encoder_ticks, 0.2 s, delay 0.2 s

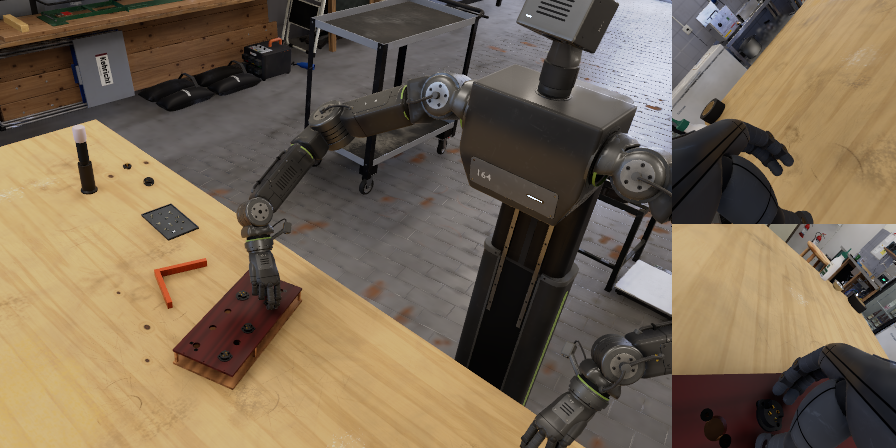R joints 17 62 -42 78 109 -48 -80, 436 -362 816, 2 3 -100, 45 89 3, 35, tips 12 13 104, 20 61 106, 5 61 105, -8 34 55, -18 33 50. L joints 18 78 -53 124 30 -40 50, 404 292 902, 0 0 -100, -97 26 0, 42, tips 12 -12 104, 20 -67 106, 5 -67 105, -8 -34 55, -17 -33 50. Torso joints 817. Base. Camera 1167 432 1787, -63 -53 -57, -68 73 8
2245,2749,1565,2938,3288,1505,1135,35,12,13,104,20,61,106,5,61,105,-8,34,55,-18,33,50,2249,2936,1441,3453,2385,1593,2616,42,12,-12,104,20,-67,106,5,-67,105,-8,-34,55,-17,-33,50,817,0,0,2048

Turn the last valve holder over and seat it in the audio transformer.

2247,2779,1576,2966,3296,1491,1155,43,12,11,104,20,67,106,5,67,105,-8,34,55,-17,33,50,2249,2936,1441,3454,2385,1593,2617,42,13,-12,104,20,-67,106,5,-66,106,-8,-34,55,-17,-33,50,817,0,0,2048
